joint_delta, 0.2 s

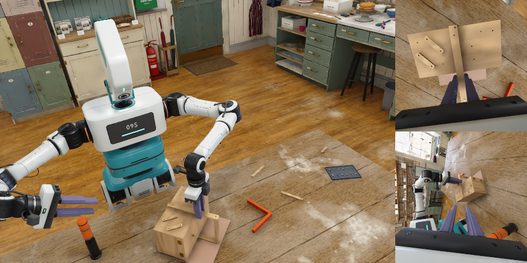R joints 78 64 -58 83 -42 95 -160, 448 -241 1120, -11 83 -54, 9 -53 -84, 28. L joints 100 29 -104 90 -81 82 -80, 492 126 919, -1 0 -100, -65 76 1, 20. Torso joints 352. Base. Camera 1274 -194 1854, -77 34 -55, 45 89 -8

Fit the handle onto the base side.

R500500500499500501500500 L497500498500497497500490 B500500500
